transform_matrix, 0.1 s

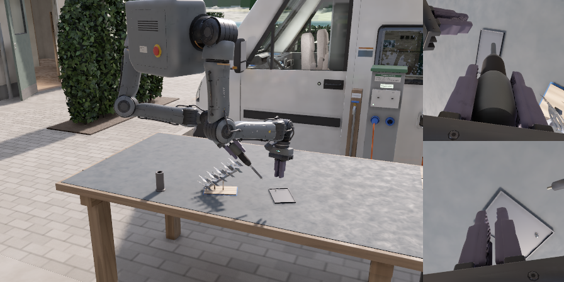R 350 -294 141, -14 -5 -99, -15 99 -3, 11. L 259 -137 223, 37 -58 -73, -58 47 -67, 37. Base. Camera -932 -1284 820, 63 71 -31, 74 -67 -1
right matrix: -0.979 -0.154 -0.135 0.350 -0.148 0.988 -0.054 -0.294 0.142 -0.033 -0.989 0.141; gripper: 0.011
left matrix: -0.724 -0.583 0.368 0.259 -0.669 0.466 -0.579 -0.137 0.166 -0.665 -0.728 0.223; gripper: 0.037
base: 0.000 0.000 0.000

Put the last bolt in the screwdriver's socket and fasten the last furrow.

right matrix: -0.879 -0.460 -0.123 0.363 -0.457 0.888 -0.054 -0.287 0.134 0.009 -0.991 0.139
left matrix: -0.729 -0.613 0.305 0.272 -0.674 0.561 -0.481 -0.128 0.124 -0.556 -0.822 0.243; gripper: 0.000
